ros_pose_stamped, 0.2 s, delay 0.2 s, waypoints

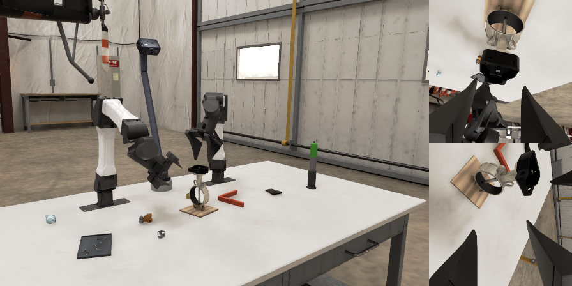R 365 -157 174, 18 78 -60, 20 57 80, 75. L 344 -7 213, 15 -55 -83, 97 25 1, 67. Camera 1438 -815 511, -77 61 -17, 62 79 2
right_pose: {position: {x: 0.3648, y: -0.1568, z: 0.1742}, orientation: {x: 0.130, y: 0.885, z: 0.446, w: 0.036}}
right_gripper: {position: 0.0750}
left_pose: {position: {x: 0.3437, y: -0.0075, z: 0.2133}, orientation: {x: 0.586, y: 0.755, z: -0.179, w: 0.235}}
left_gripper: {position: 0.0670}

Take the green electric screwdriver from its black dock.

right_pose: {position: {x: 0.4077, y: -0.2220, z: 0.1300}, orientation: {x: 0.115, y: 0.930, z: 0.337, w: 0.091}}
right_gripper: {position: 0.0685}
left_pose: {position: {x: 0.3691, y: 0.0519, z: 0.2230}, orientation: {x: 0.521, y: 0.797, z: -0.155, w: 0.263}}
left_gripper: {position: 0.0620}
